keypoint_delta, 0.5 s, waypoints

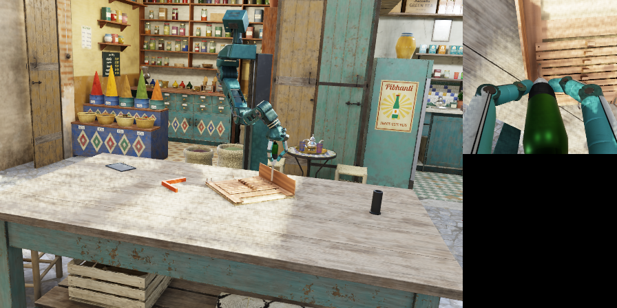R 228 453 1850, -2 100 -2, -99 -2 10, 24, tips 0 -19 151, 19 11 151, -18 10 151. Base. Camera 605, 1 23 97, 100 -5 0

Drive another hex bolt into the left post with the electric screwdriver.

R498483503485500503514501500t501521489i461489475m538488475 B500500500
